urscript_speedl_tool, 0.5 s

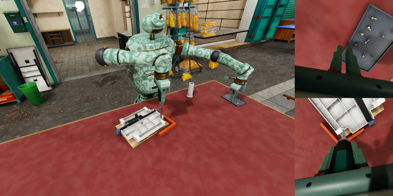R 57 400 598, 1 100 0, -25 0 97, 33. L 580 553 786, -5 100 -1, 84 5 54, 9. Base. Camera 598, -3 55 83, 100 5 0

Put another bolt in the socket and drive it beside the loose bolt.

speedl(in_tool([0.000, 0.000, 0.000, 0.00, 0.00, 0.00]), a=5) # right
rq_move(255) # right
speedl(in_tool([-0.004, 0.044, 0.001, -0.06, -0.01, 0.10]), a=5) # left
rq_move(233) # left
set_base([0.000, 0.000, 0.000])
